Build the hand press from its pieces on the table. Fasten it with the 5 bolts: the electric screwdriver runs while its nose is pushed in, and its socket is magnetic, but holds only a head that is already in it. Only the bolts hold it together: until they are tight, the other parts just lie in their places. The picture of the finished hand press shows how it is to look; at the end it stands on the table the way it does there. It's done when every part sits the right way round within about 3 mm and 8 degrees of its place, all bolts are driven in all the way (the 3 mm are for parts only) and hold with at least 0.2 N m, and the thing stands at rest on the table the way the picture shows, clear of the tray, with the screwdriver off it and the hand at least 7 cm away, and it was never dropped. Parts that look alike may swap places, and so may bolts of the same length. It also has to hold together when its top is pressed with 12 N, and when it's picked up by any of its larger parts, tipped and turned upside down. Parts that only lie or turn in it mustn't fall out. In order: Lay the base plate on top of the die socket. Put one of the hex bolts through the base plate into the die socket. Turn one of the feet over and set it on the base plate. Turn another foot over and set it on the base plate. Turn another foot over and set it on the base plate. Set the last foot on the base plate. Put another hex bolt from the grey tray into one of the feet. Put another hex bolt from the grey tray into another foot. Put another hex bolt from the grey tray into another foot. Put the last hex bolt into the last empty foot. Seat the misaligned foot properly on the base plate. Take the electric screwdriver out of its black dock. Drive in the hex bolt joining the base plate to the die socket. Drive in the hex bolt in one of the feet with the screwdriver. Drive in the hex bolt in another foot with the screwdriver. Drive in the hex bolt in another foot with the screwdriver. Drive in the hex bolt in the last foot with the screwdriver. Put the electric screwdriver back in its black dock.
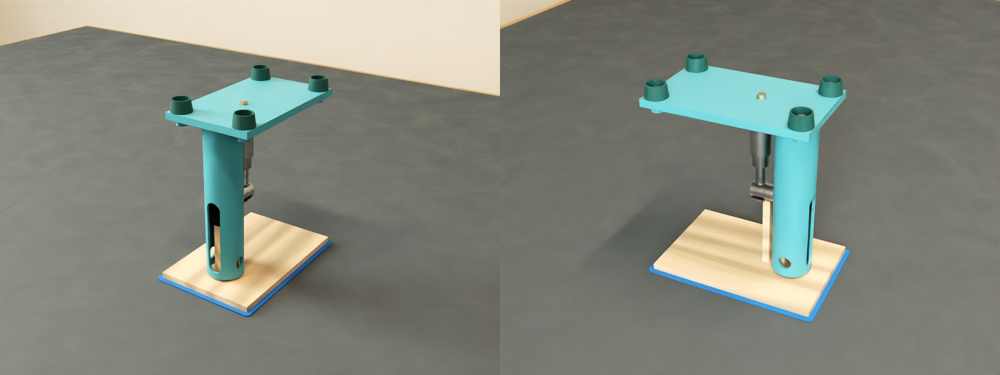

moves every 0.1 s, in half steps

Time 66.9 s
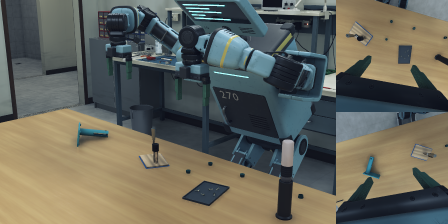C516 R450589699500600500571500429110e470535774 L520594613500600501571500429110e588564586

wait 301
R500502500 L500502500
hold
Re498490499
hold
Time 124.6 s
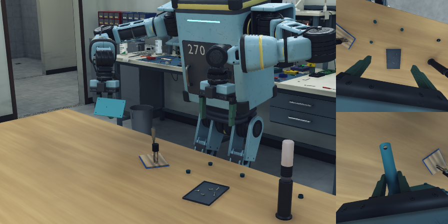C516 R434623691497599485598500481030e426556775 L540609604500600500571500429110e616545592

R535480451476452502500
R537480452476450499500
R538482454477450497500e499498492
R539480452476450495500
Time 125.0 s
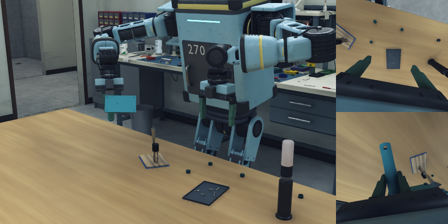C516 R443620680506595469598500519030e426556773 L540609604500600500571500429110e616545592

R541480453478452493500
R543482455479452491500
R543484455477452490500
R545484454479450489500
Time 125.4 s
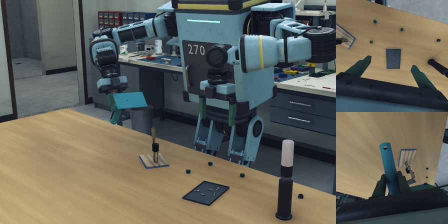C516 R452617670525588460584500554030e426558769 L540609604500600500571500429110e616545592

R544484456481450485500
R546482457482450484500
R546484457485450483500
R547484458486450482500e508518433
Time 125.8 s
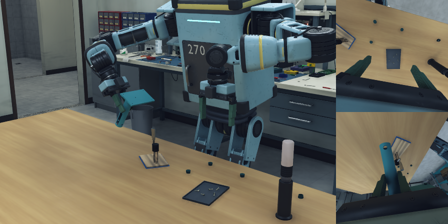C516 R460614662546580463562501578030e427563759 L540609604500600500571500429110e616545592

R549484457490450480500 Le498492499
R549484457490450480500
R550486458491452478500
R553486455494452478500
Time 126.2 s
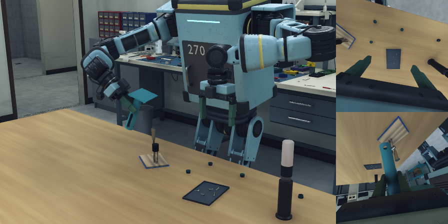C516 R472611651571568482524501597030e431567741 L540609604500600500571500429110e616544592

R557486453497450478500
R559490452499450479500
R558496454499456482500
R557500455502462484500
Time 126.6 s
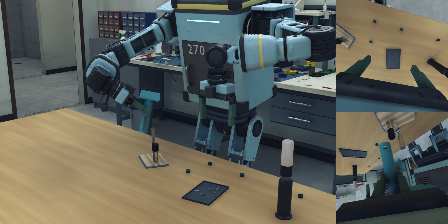C516 R485610641583556508489502599030e445570716 L540609604500600500571500429110e616544592

R548508471503470487500
R536518492505478491500
R515528517504486495500e529506479
R499534537502490497500
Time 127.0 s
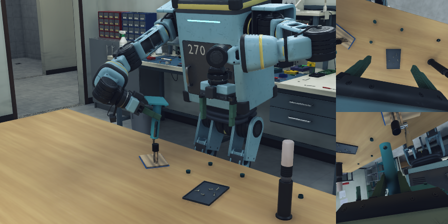C516 R491614641584550522474501597030e458570703 L540609604500600500571500429110e616544592

R490532543
R490528535504498498500
R493514520
hold
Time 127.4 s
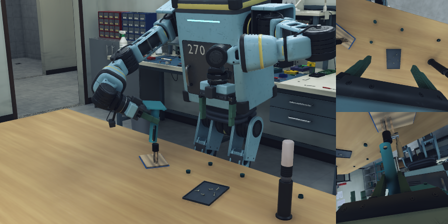C516 R489620647584549524472501596030e455574708 L540609604500600500571500429110e616544592

hold
hold
hold
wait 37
R502498501502498497500
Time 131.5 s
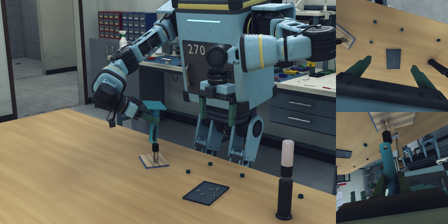C516 R489620647584549524472501596030e455574708 L540609604500600500571500429110e616544592

R502498501506496489500
R502498501508492486500
R501498506507494488500
R501500508505496491500
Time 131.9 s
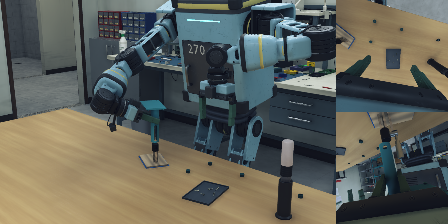C516 R489620648586541529468500595030e460575703 L540609604500600501571500429110e616544592

R497508510504498495500
R498510509
R499508504
R499504502
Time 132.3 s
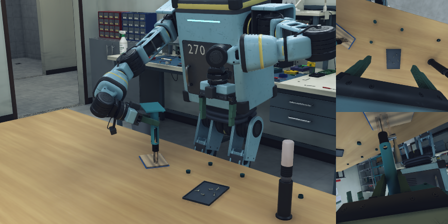C516 R489622649587540530467500595030e462576703 L540609604500600500571500429110e616544592

R500502500
R500502500
R502502501
R500502500
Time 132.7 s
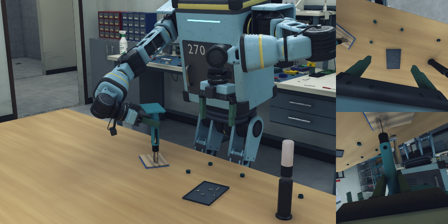C516 R489623649587540530467500594030e463576702 L540609604500600500571500429110e616544592

hold
hold
hold
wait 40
R500500500e493492500
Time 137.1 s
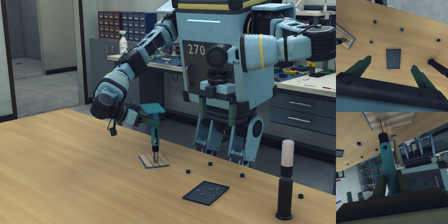C516 R489623649587539530467500595030e463576702 L540609604500600500571500429110e616544592

hold
Re494488498
hold
Re495486496
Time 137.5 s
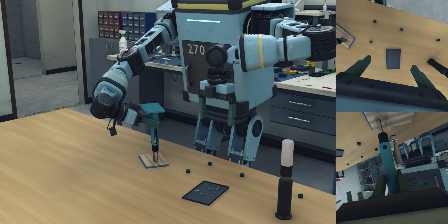C516 R489623649587539530468500595030e462574701 L540609604500600500571500429110e616544592

R502506501501498506500
R504510501500498510500
R502512501501500506500
R496512499502500497500
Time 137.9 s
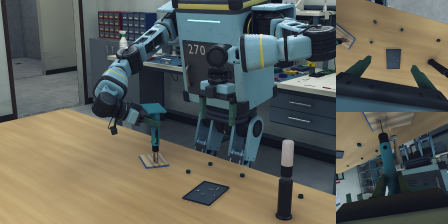C516 R490623649586542530467499594030e461572702 L540609604500600500571500429110e616544592

R491514498503500492500
R491512498503500492500e569510462
Re537504481
R501512498500500507500e471498518
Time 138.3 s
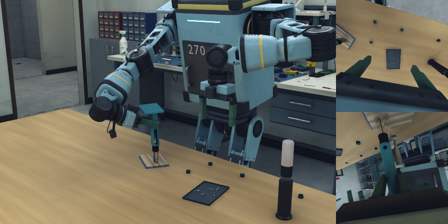C516 R489623649588535531467500594030e471574695 L540609604500600501571500429110e615544592

R506512502497500513500e434492540
R506512502497502513500
R504512501
R497512500503500500500
